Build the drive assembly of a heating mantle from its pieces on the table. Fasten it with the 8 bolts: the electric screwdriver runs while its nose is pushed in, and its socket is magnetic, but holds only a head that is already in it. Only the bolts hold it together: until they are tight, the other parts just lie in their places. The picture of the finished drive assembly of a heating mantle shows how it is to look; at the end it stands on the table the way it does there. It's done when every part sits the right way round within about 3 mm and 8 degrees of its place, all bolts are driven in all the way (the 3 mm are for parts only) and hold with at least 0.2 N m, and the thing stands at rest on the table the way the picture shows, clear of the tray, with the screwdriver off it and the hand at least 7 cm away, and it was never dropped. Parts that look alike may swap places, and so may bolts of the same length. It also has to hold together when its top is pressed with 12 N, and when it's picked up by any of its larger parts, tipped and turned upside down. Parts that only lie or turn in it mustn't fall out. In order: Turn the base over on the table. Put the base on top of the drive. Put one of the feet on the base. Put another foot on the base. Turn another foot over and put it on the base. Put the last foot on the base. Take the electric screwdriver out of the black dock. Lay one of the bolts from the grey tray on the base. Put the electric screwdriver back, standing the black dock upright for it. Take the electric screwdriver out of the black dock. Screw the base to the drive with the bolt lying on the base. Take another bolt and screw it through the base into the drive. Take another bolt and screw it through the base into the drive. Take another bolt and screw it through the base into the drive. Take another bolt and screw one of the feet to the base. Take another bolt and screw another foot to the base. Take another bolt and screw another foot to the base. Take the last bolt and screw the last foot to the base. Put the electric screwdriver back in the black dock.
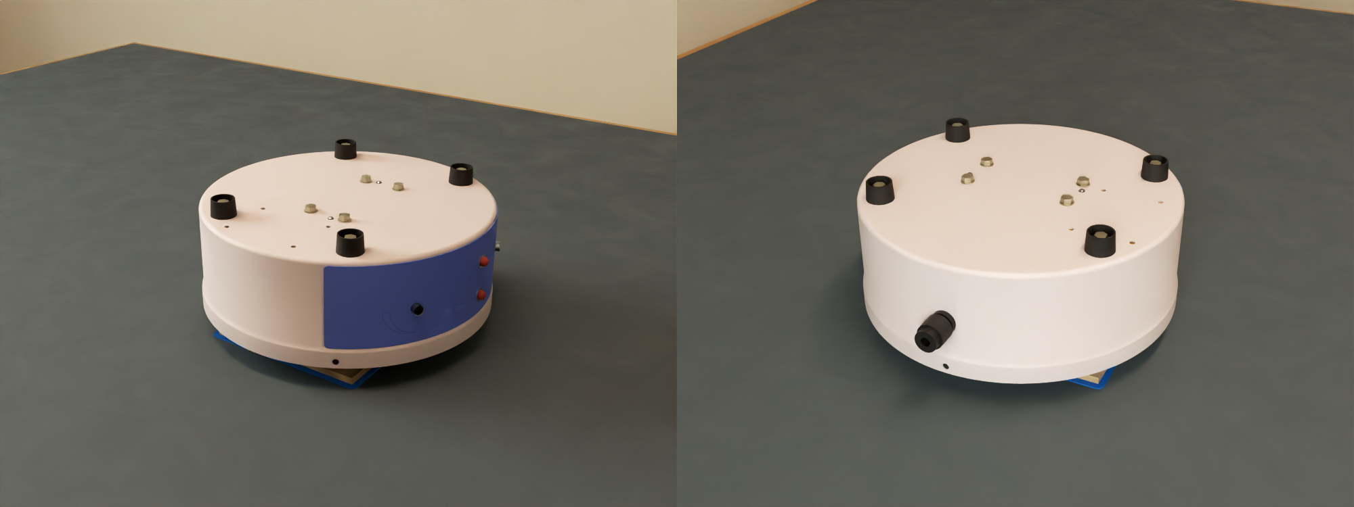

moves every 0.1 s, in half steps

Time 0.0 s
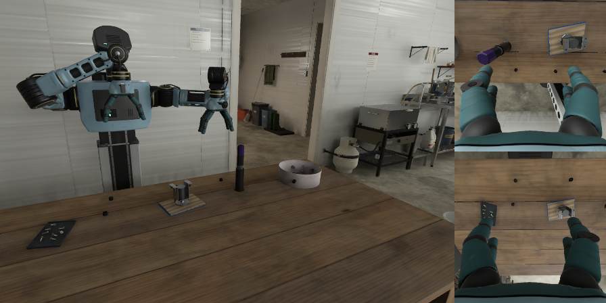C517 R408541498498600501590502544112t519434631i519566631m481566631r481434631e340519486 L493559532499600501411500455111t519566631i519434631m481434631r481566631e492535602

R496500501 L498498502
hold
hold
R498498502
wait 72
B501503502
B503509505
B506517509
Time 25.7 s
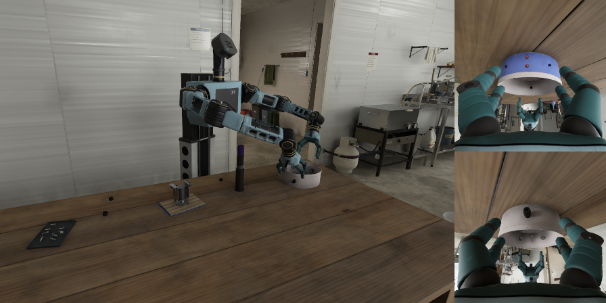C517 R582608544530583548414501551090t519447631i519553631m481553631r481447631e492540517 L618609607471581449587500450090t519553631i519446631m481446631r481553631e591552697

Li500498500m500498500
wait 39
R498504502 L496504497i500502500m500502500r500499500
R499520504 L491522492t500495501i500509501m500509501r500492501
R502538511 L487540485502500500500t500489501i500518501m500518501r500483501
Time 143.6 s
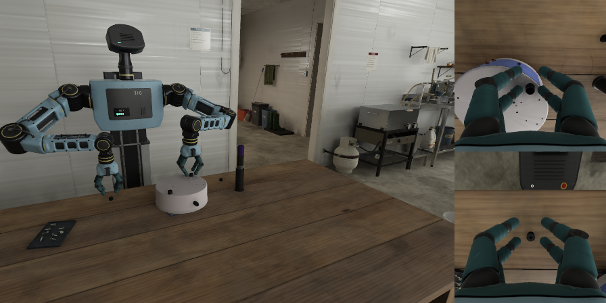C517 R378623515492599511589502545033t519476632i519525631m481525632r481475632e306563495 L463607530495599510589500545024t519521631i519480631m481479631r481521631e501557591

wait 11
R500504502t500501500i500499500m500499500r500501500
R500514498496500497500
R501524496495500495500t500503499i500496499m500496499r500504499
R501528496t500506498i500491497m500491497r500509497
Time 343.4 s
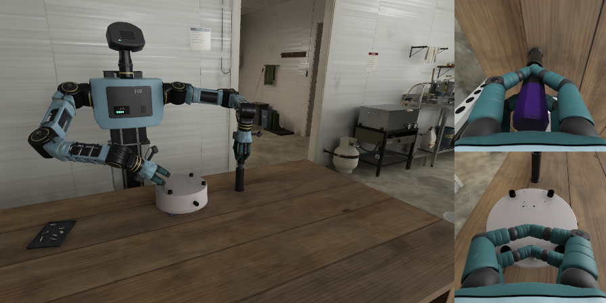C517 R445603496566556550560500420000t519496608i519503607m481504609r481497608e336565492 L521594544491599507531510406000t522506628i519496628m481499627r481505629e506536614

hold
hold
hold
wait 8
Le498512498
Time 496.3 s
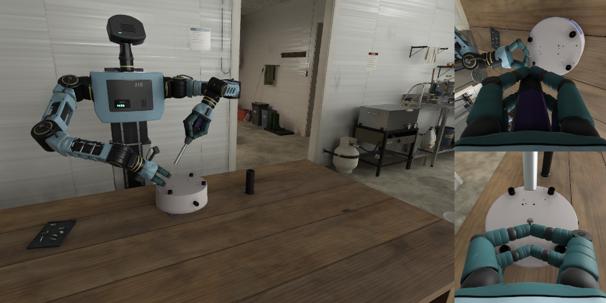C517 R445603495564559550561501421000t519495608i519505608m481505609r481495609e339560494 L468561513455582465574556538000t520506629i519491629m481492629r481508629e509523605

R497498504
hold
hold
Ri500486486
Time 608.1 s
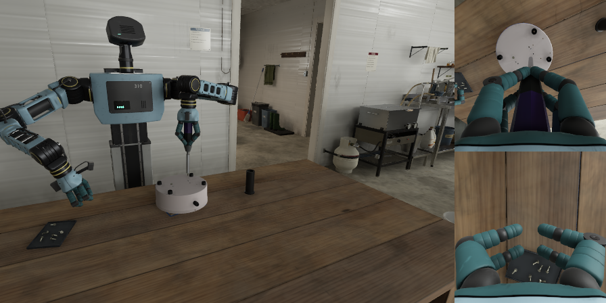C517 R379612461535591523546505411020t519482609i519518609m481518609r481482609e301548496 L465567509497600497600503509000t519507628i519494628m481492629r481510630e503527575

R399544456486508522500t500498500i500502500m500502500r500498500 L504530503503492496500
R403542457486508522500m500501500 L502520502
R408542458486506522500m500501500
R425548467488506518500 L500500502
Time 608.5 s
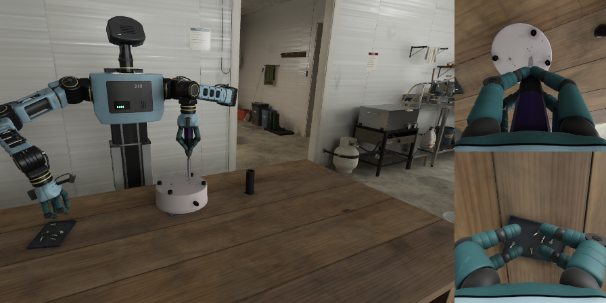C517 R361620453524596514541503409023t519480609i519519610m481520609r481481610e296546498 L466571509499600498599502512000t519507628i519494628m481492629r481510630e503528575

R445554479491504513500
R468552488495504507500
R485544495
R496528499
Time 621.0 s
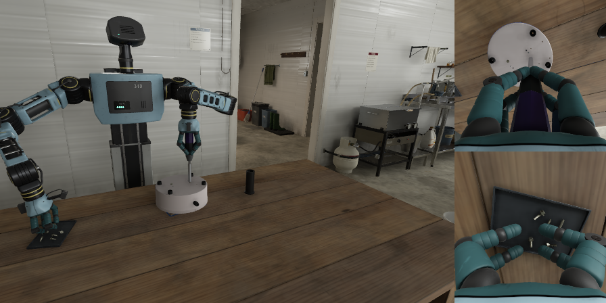C517 R353631449518598510540502408019t519482609i519518610m481518609r481483610e297549499 L466576509499600498599502512000t520506628i519493629m481492629r481510630e502538575

R500518508500490502500t500505500i500495500m500495500
R501518506t500501499i500498499m500498499r500502499
R499514504500496500500t500503498i500495497m500496497r500504497
Rt500505497i500493496m500493496r500507496 L501506504t499489495
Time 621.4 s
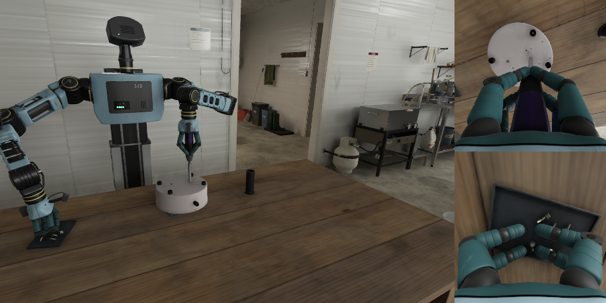C517 R353634450517598510544502410011t519486608i519513608m481514608r481487608e298550499 L466577509499600498599501512000t520506628i519493629m481492629r481510630e502538575

R500504502t500506497i500492495m500492495r500508495
Ri500494497m500494497r500506497
Rt500502499i500497499m500497499r500503499 Li500521488
Rt500502500i500497500m500497500r500503500
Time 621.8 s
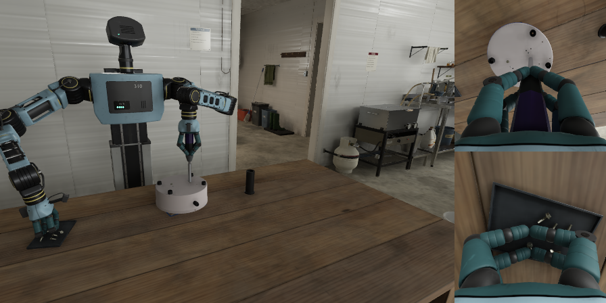C517 R353635450517598510544502410000t519491606i519507605m481507605r481493605e298551499 L466577509499600498599502512000t520506628i519493629m481492629r481510630e502538575

Rt500503500i500497500m500497500 L500506502
Rm500497499r500504499
Rm500497500
Rt500503499i500497499m500496499r500504499
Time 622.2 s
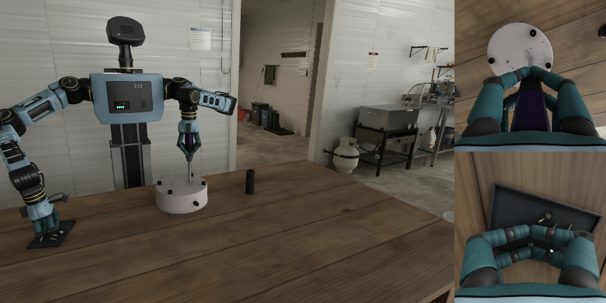C517 R353634450517598510544502410000t519493607i519505606m481506606r481495606e298550499 L466577509499600498599501512000t520506628i519493629m481492629r481510630e502538575

Ri500496498r500504498 L502506502
Rm500496498
hold
hold
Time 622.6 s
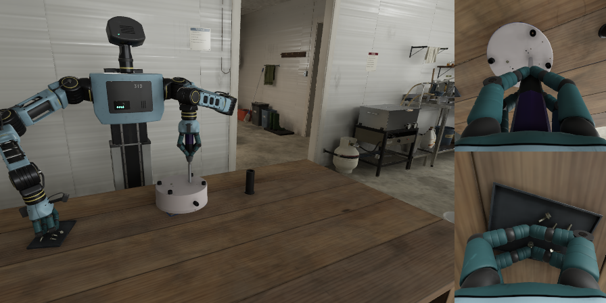C517 R353634450517598510544502410000t519493607i519505606m481506606r481495606e298550499 L466577509499600498599502512000t520506628i519493629m481492629r481510630e502538575

hold
L500506502
hold
hold
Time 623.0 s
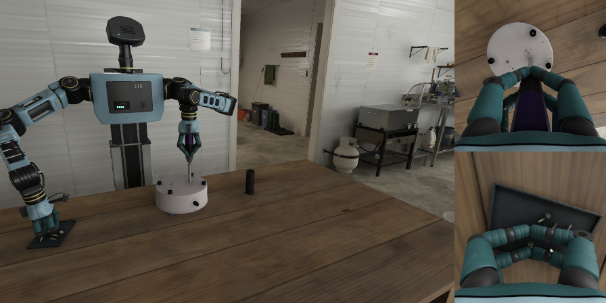C517 R353634450517598510544502410000t519493607i519505606m481506606r481495606e298550499 L466578509499600498599502512000t520506628i519493629m481492629r481510630e502538575

Rt500503498i500495497m500495497r500505497
R502494502t500506496i500492494m500491493r500509493
R502484502i500491494 L500506502
R502478502m500490493
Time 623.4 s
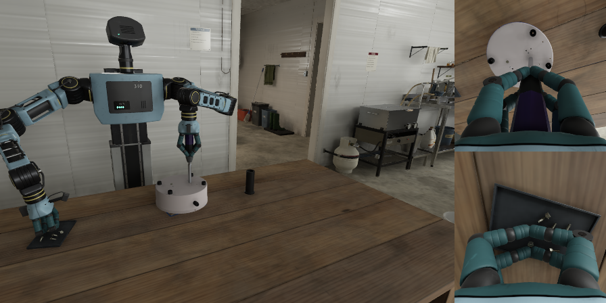C517 R353633450517598510544502410000t519494607i519504606m481506607r481495607e298550499 L466578509499600498599502512000t520506628i519493629m481492629r481510630e502538575

R502478502i500492494
R502484500
R502492500m500491492r500510492 L501506504
hold
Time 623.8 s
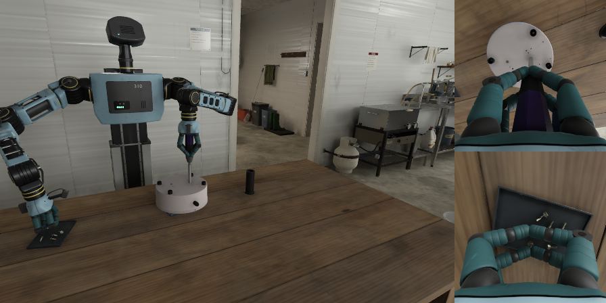C517 R353631450517598510544502410000t519494607i519504606m481506607r481495607e297549499 L466578509499600498599502513000t521504628i519492629m481495628r481510630e502538575

hold
hold
L502506502
hold
hold
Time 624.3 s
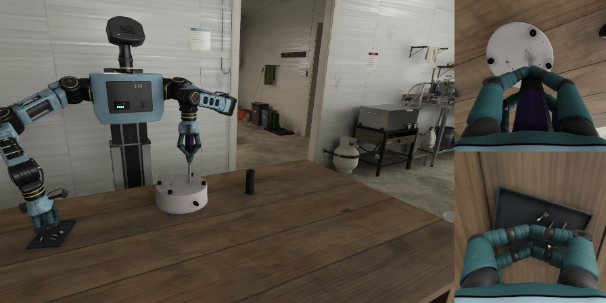C517 R353631450517598510544502410000t519494607i519504606m481506607r481495607e297549499 L466578509499600498599502512000t521505628i519493629m481495629r481509630e502538575

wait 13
Lt498489494
L501506504
Li500521489
hold
hold
hold
hold
hold
hold
hold
hold
hold
hold
Lm500519488
hold
Lr500476487
hold
hold
hold
hold
hold
L502502502
L502496502
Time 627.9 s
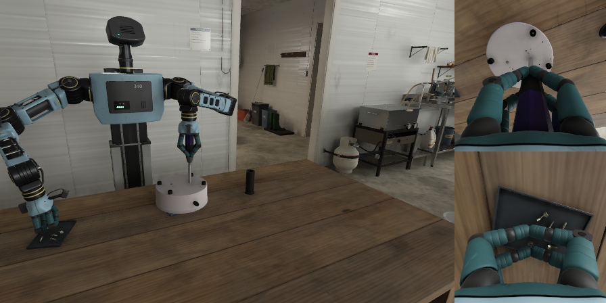C517 R353631450517598510544502410000t519494607i519504606m481506607r481495607e297549499 L466578509499600498599502512000t521505628i519493629m481495629r481509630e502538575

L502492502
L501488504
L501490504t499494497i500511495m500510495r500487494
Lt500499500i500500499m500501500r500500499
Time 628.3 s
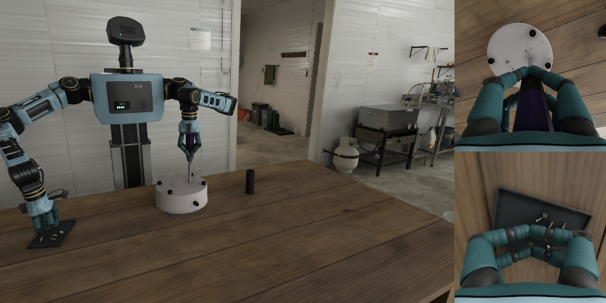C517 R354631450517598511544502410000t519494607i519504606m481506607r481495607e297549499 L466577509498600498599502512000t521505628i519492629m481494629r481510630e502538575

Lt500502500i500498500m500498500r500502500
Lt500504500i500496500m500496500r500504500
Lt499507501i500494501m500492500r500505500
Lt498511502i500491501m500489501r500507500
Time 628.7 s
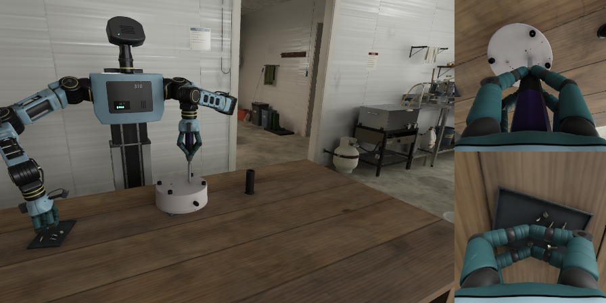C517 R353631450517598510544502410000t519494607i519504606m481506607r481495607e297549499 L466577509499600498599502512002t521508628i519490629m481491629r481513630e502538575

Lt498512503i500490502m500489502r500507501
Lt498506502i500491502m500491502r500503501
Li500492502m500494501
Lt499499500
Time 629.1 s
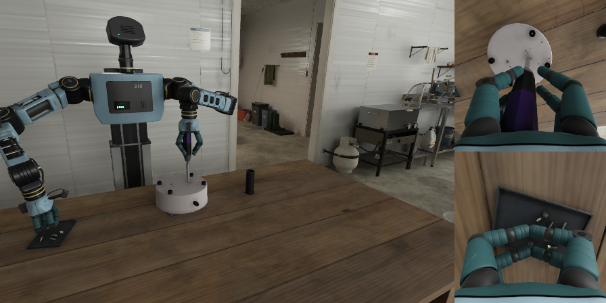C517 R353631450517598510544502410000t519494607i519504606m481506607r481495607e297549499 L466576509499600498599501512020t519518631i519482631m481480631r481518631e502538575

hold
hold
L500500502500494500500m500499501
L500500502500480500500
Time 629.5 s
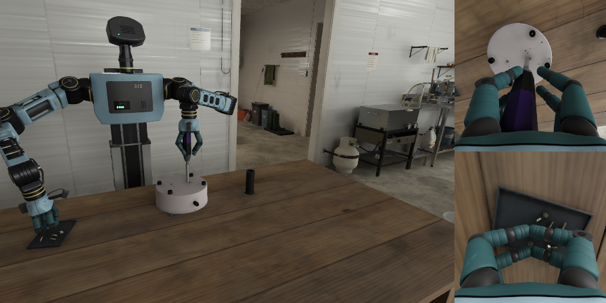C517 R353631450517598510544502410000t519494607i519504606m481506607r481495607e297549499 L466576509499600498599501513020t518518631i519481631m481480631r481518631e502538575

L500502502500470500500m500500501
L500500502500466500500
L500498502500474500500i500503500m500504499r500499500
L500500502t500497499i500507498m500508497r500494498
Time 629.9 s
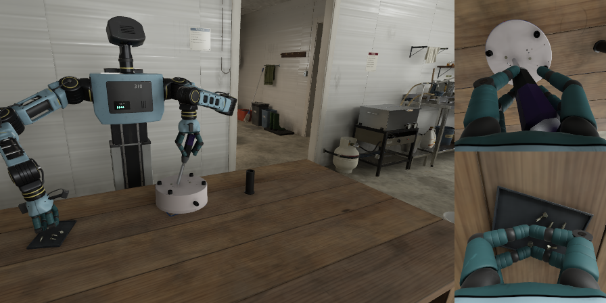C517 R353631450517598510544502410000t519494607i519504606m481506607r481495607e297549499 L466577509500600498595501532024t518518631i519477632m481479632r481518631e502538575

Lt501500500i500507499m500504499r500500499
Lt500501500i500506498m500503499r500501500
L499498504t500502501i500505499m500502500
Li500505499
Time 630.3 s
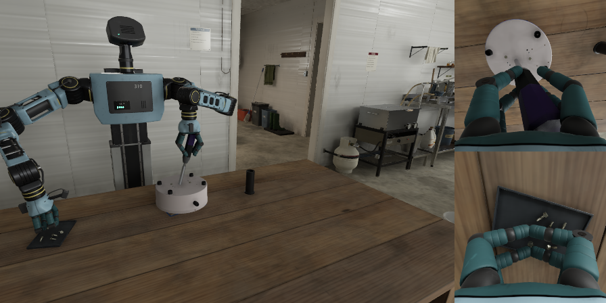C517 R353631450517598510544502410000t519494607i519504606m481506607r481495607e297549499 L466577509500600498595501532021t519518631i519481632m481483631r481517631e502538575

Li500505499
hold
Li500505498
Lt500499500
Li500505498m500500499
Li500505498
